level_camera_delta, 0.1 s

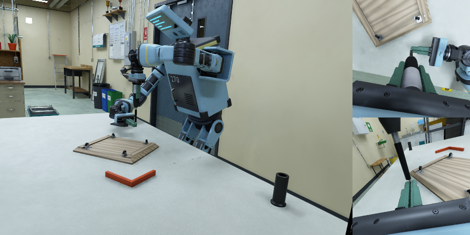R -212 341 1377, 67 16 -72, -73 0 -68, 2. L -204 180 1372, 1 100 0, -55 1 84, 31. Base. Camera 419, 1 20 98, 100 -6 0

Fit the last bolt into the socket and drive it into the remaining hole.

R500499500500500500498 L497501498501500500469 B500500500
